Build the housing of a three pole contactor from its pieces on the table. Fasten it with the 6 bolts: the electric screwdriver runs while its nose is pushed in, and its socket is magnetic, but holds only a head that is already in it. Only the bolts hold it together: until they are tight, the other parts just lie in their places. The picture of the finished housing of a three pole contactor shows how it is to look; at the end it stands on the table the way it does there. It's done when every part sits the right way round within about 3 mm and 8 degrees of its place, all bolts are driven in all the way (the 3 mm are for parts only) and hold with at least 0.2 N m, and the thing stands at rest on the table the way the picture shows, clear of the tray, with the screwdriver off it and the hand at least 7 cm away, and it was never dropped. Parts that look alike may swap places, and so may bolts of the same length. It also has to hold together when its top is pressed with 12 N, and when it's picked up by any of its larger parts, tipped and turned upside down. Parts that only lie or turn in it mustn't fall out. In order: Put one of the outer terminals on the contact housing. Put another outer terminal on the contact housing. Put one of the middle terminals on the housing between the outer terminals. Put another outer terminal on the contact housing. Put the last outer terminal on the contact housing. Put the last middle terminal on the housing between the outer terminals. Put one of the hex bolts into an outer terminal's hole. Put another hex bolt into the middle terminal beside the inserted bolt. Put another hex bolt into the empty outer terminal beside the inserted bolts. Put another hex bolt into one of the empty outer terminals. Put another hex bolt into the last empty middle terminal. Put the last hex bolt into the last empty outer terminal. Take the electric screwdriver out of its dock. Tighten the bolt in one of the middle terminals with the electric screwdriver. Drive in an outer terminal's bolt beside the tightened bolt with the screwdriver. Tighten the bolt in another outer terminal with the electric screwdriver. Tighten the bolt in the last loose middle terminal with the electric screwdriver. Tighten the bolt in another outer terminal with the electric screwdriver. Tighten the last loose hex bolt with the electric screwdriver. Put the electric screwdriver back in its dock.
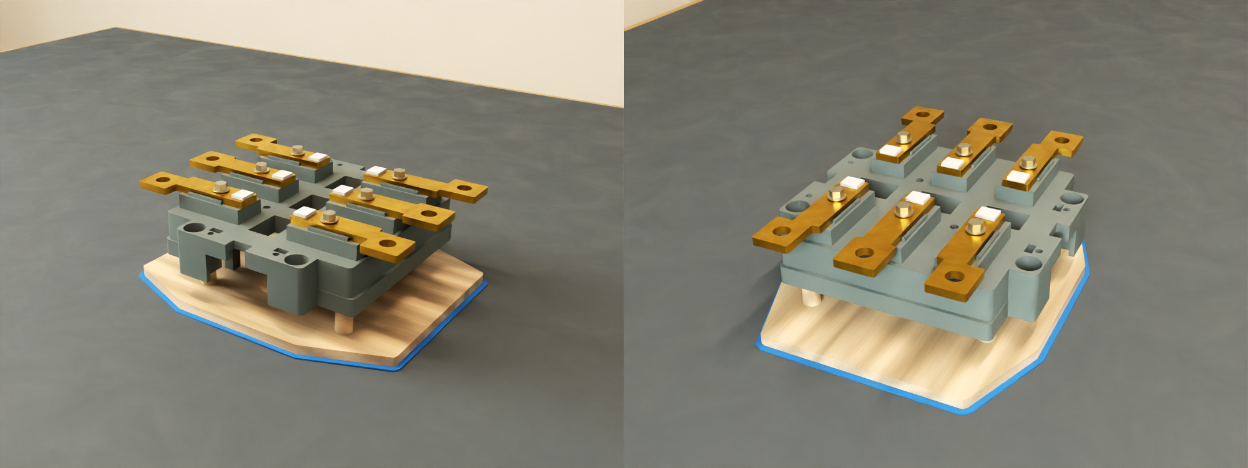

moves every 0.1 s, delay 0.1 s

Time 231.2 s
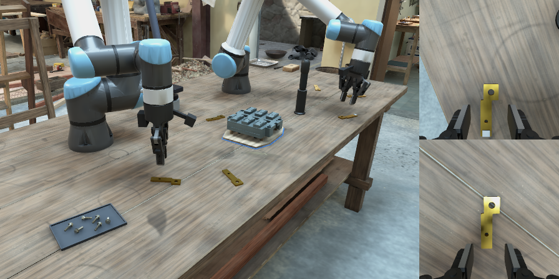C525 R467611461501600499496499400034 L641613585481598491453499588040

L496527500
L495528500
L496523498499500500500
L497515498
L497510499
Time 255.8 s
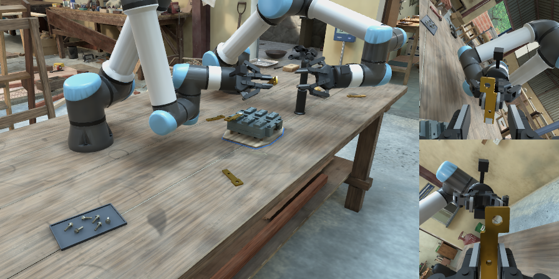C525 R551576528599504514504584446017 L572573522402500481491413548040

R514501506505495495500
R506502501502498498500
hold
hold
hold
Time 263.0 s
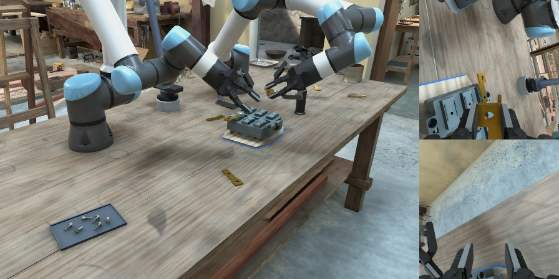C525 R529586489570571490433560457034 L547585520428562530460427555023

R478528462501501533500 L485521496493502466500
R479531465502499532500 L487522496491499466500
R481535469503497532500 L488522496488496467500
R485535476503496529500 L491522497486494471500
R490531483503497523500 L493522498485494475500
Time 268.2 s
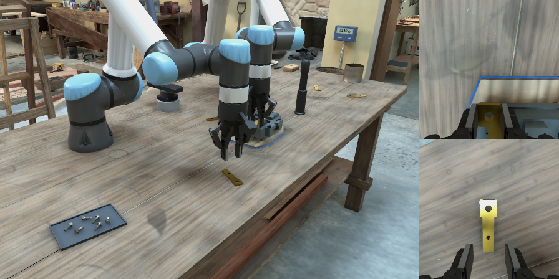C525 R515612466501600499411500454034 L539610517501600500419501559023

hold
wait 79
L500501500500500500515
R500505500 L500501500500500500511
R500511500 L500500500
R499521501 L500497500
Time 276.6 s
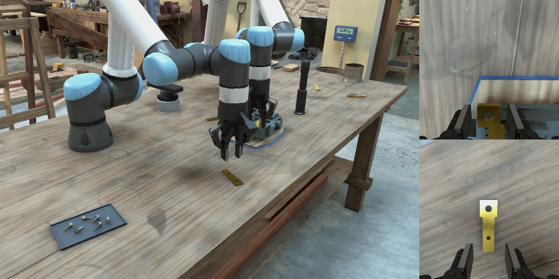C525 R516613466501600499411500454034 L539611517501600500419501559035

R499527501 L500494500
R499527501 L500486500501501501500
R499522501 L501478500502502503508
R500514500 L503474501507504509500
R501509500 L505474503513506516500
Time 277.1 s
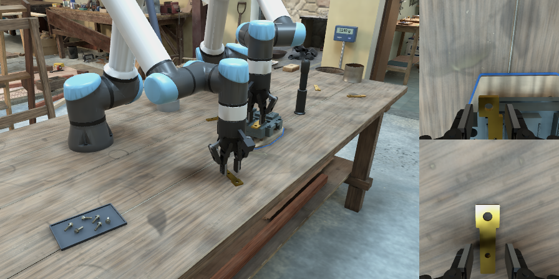C525 R515625467500600499411500454034 L539605517499600501420499560035

R500505500 L509473504515506523500
R500502500500500500474 L513474505516506528500
L516475506514504531500
L517476506512502533500
L520477505509499534500
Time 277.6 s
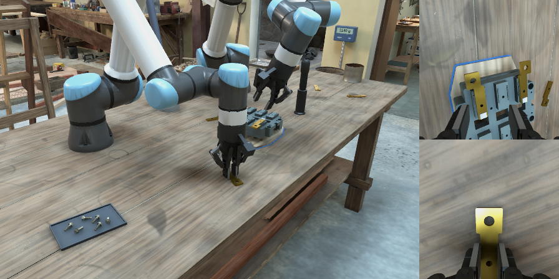C525 R515627467501600499411500454017 L545589520457586528439449561043

R500501500 L521479504506496534500
L522479504504492533500
L523480505502489533500
L525481505500486532500
L527483505499483531500
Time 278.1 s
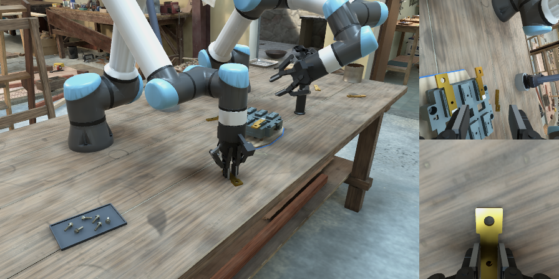C525 R515627467500600499411500454017 L556577522414545524472419552043

L528486504497479528500
L529491504497477525500
L525495503498479520500
L519500502498482514500
L511502501499489508500
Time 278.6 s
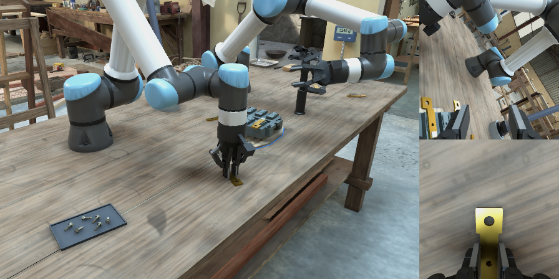C525 R515627467501600499411500454017 L570571523401505488490413549043

hold
hold
L500500500500500501500
hold
L500500500500500500500
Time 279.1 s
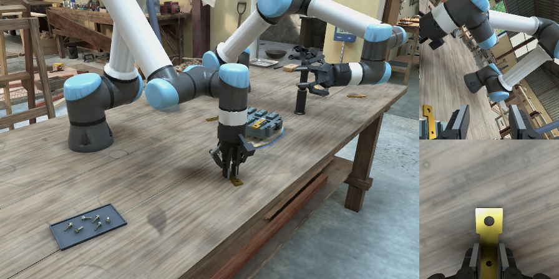C525 R515627467500600499411500454017 L572572523402499481491413548043

hold
hold
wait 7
R500498501
R501493501500500499500
R505483502499501495500
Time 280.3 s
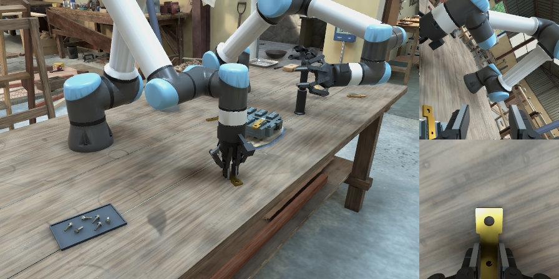C525 R515627467501600499411500454017 L572572523402499481491413548043

R509473504497502490500
R516465510496503483500
R521462516495504477500
R523463523496503473500
R525463529496502471500
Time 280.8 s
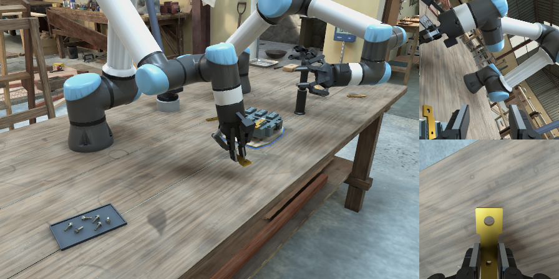C525 R522612471523597492411518458017 L572572523402499481491413548043

R525467533497500471500
R525471536499499472500
R524473538500497472500
R523474539501496473500
R521476542502494473500
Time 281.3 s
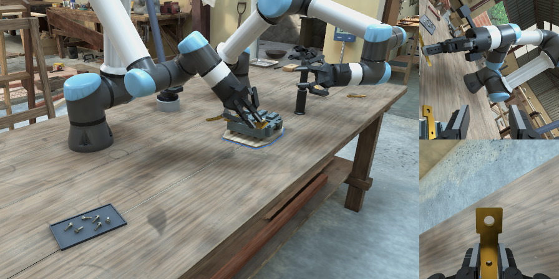C525 R536593491571569488434560455017 L572572523402499481491413548043

R520477544502492473500
R520478546502491473500
R520480547502490474500
R521483546502488474500
R522486544502487475500
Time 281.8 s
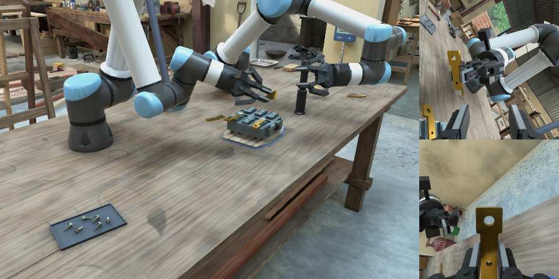C525 R547580514595530501474583450017 L572572523402499481491413548043

R520490538502488478500
R516494528501490482500
R511498516501492489500
R507500507500496494500
hold
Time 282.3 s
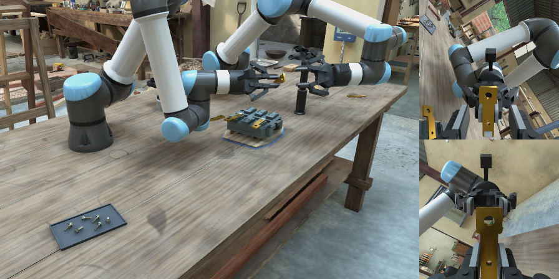C525 R555576529599501517508586450017 L572572523402499481491413548043

hold
hold
hold
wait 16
L497500499
L492500499500499500500
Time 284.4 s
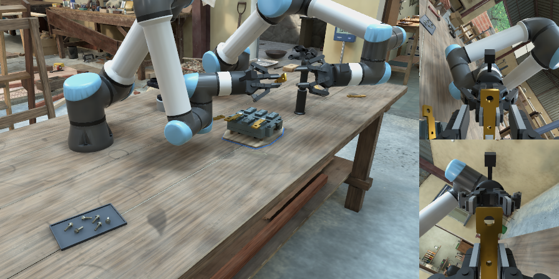C525 R555576530598499518510586450017 L572572523402499481491413548043

L485500499499498500500
L480500498499497499500
L481500497
L485500497
L492500498
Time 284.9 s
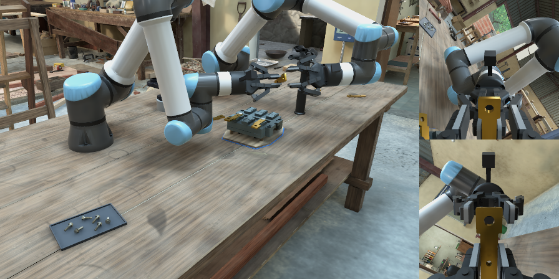C525 R555576529598499518510586450017 L563572522402500478489413549043

L496500499
hold
hold
L500500500500499500472
hold
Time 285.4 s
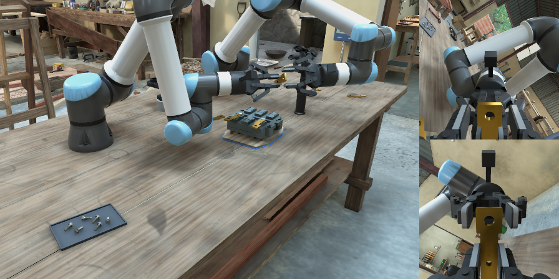C525 R555576530598499518510586450017 L562572522403500478489413549043

L500500500500500500500
hold
L500500500
hold
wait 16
R500500500500499500517
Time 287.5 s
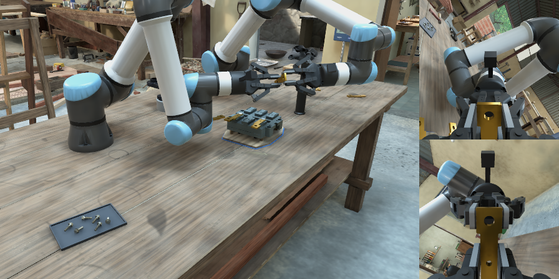C525 R555576529598499518510586450017 L562572522403500477489413549025

hold
hold
hold
R499500500
R497499499
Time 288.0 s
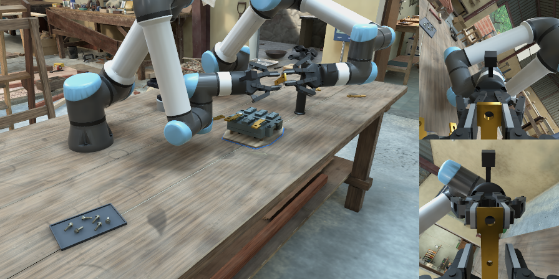C525 R555576530598499519510586450034 L562572522403500477489414549025

R491499498500501500500 L501499500
R483498495501502502500 L502499501500501499500
R475497492501504506500 L500499502501504497500
R467494490501506512500 L495498502501509494500
R461493487502509518500 L488500502502515490500
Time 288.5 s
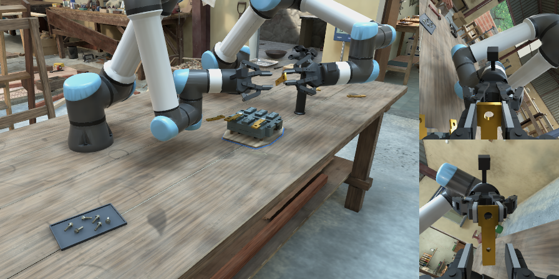C525 R544575526599508513500587451034 L561571523401504484488414549025

R457493485502511524500 L479504503504521485500
R454495484502512527500 L473509503504523480500
R453500485501512529500 L471513503504522476500
R452504484500510531500 L472517502503519473500
R451505484500509532500 L473518502502516470500
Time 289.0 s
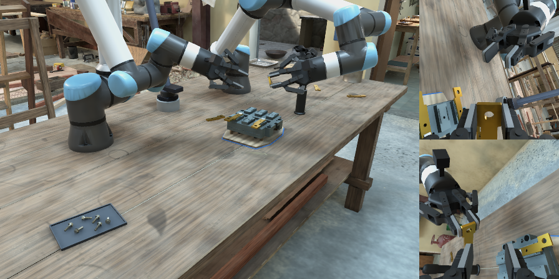C525 R523573519589546497457580458034 L550576525408535519478416550025

R451507484500507532500 L476520501500512469500
R450508484500506533500 L475520500498509468500
R452511484501504533500 L478522500496506467500
R451512485501502534500 L478524500493503466500
R454516486502500533500 L480526500490499467500
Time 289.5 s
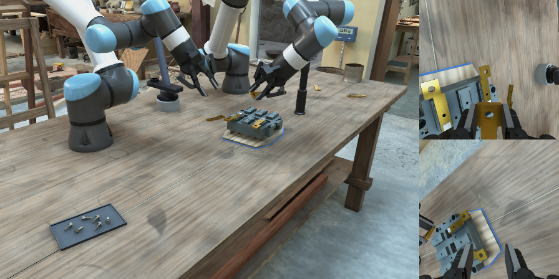C525 R498579511550586492418545466034 L537588526446578532447439558025

R459521488503499532500 L482526500487496468500
R467523490503498529500 L485526499485495470500
R478519493502498523500 L488526498484494475500
R487513496502498515500 L492524499486493481500
R495507498501499508500 L495521500490495487500
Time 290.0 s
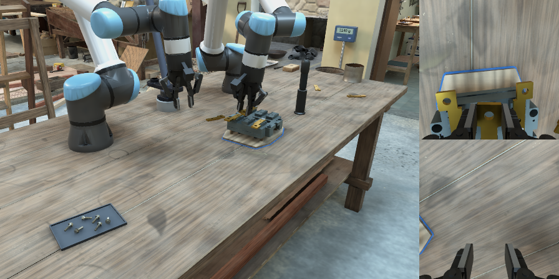C525 R479590506504600499407503464034 L529603525493600506421491561025

R499502499 L498514501494498493500
L498509501
L499504501
R501500500
L500501500500499500500
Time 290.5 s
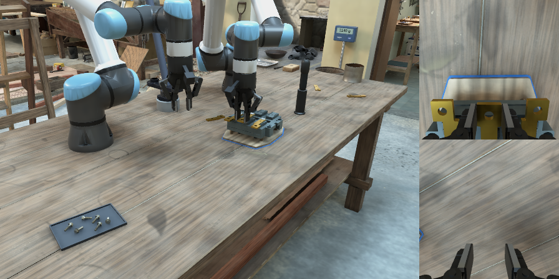C525 R479591506501600499407501464034 L528608525499600500420499559025

L500500500
hold
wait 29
L500502501499500500500
L500503501
L499504501499500499500
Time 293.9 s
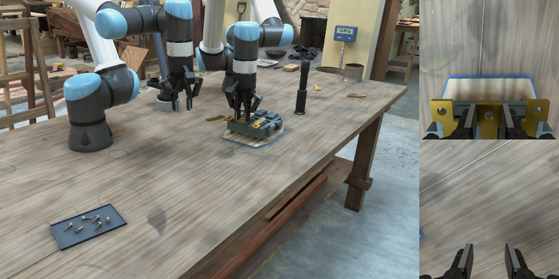C525 R479591506501600499407501464034 L528608525499600500419499559025

L499504501499500499500
L500504501
L500502500
L500502499
hold
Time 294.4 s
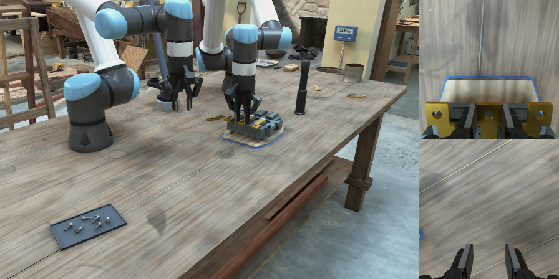C525 R479591506501600499407501464034 L528610525500600498419501559025

L500501500
hold
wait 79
L500501500500500500514
L500501500500500500511
hold
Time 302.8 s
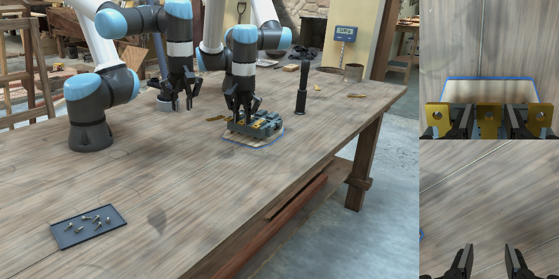C525 R479591506501600499407501464034 L528610525500600499419501559035

hold
hold
R500499500500499500500 L500498500
R502497500499498499506 L500495500
R505490501498494494500 L499490501
R509484503497488489500 L498484504500501500503
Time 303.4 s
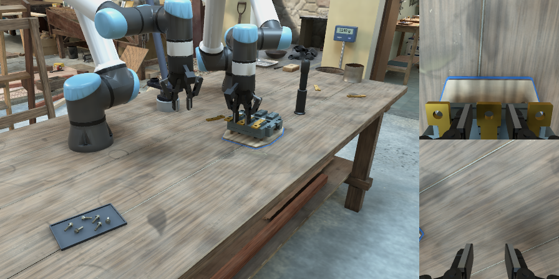C525 R480590506503600498408502462041 L528609525500600498419501559036

R515479505495482484500 L495480512500503500503
R521476506493478481500 L492478521500505500494
R524477507491477480500 L487483531501507500500
R528478508489476479500 L483488541501509500500
R529481509488476479500 L481495546501510500500
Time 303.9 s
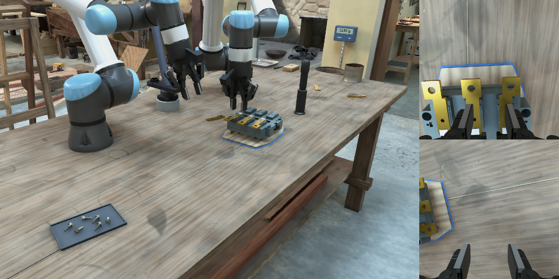C525 R490578509535593492432520430040 L524599536500600498424501565034

R531484509486476480500 L480499548501510500500
R532487509485477480500 L481504549501510501500
R531490509484478480500 L483507548501510501500
R531491509482478480500 L482512547502510500500
R532491510481478480500 L482518544502510500500
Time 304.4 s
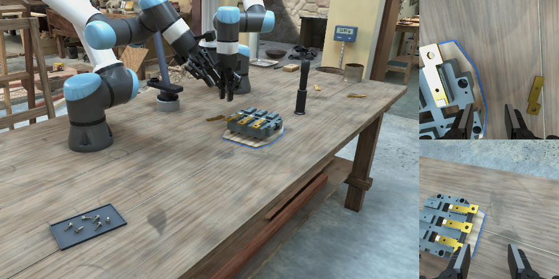C525 R506570513568573491474512404040 L514601562499600499438500578034

R532493511480479481500 L485523537501509500500
R531495511480481481500 L487524530501508500500
R531496510479482481500 L491519521501506500500
R532498510478482481500 L494513512501504500500
R532499511477482480500 L497506505
